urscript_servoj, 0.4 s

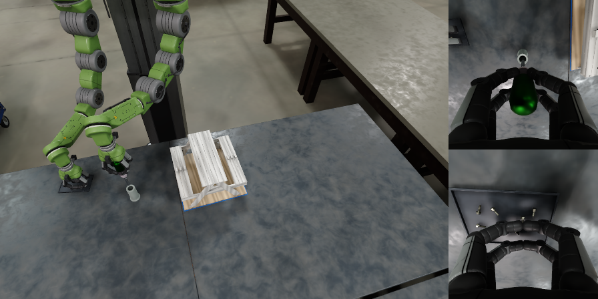R joints 13 11 16 62 149 103 37, 529 -299 770, 6 1 -100, -13 99 0, 0, tips 19 -7 129, 18 7 129, -18 5 130, -18 -6 130. L joints -23 28 41 41 54 -140 -13, 590 -17 1002, 0 0 -100, 0 100 0, 10, tips 19 13 143, 18 -13 143, -18 -13 143, -18 13 143. Torso joints 780. Base. Camera 1208 404 1909, -62 1 -78, 0 100 0
servoj([0.2324, 0.1857, 0.2833, 1.0738, 2.5999, 1.7997, 0.6436]) # right
rq_move(255) # right
set_thumb([0.019, -0.007, 0.129]) # right
set_index([0.018, 0.007, 0.129]) # right
set_middle([-0.018, 0.005, 0.130]) # right
set_ring([-0.018, -0.006, 0.130]) # right
servoj([-0.4006, 0.4885, 0.7069, 0.7094, 0.9366, -2.4406, -0.2273]) # left
rq_move(234) # left
set_thumb([0.019, 0.013, 0.143]) # left
set_index([0.018, -0.013, 0.143]) # left
set_middle([-0.018, -0.013, 0.143]) # left
set_ring([-0.018, 0.013, 0.143]) # left
set_torso([0.780])
set_base([0.000, 0.000, 0.0000])

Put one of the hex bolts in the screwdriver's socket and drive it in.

servoj([0.2236, 0.1553, 0.3231, 1.1151, 2.5661, 1.8690, 0.6340]) # right
rq_move(254) # right
set_thumb([0.019, 0.006, 0.121]) # right
set_index([0.018, -0.013, 0.114]) # right
set_middle([-0.018, -0.013, 0.115]) # right
set_ring([-0.018, 0.014, 0.115]) # right
servoj([-0.3877, 0.4076, 0.7978, 0.7333, 0.9880, -2.4978, -0.1945]) # left
rq_move(255) # left
set_thumb([0.018, -0.004, 0.134]) # left
set_index([0.018, 0.015, 0.128]) # left
set_middle([-0.018, 0.013, 0.128]) # left
set_ring([-0.018, -0.015, 0.127]) # left
set_base([0.000, 0.000, 0.0001])
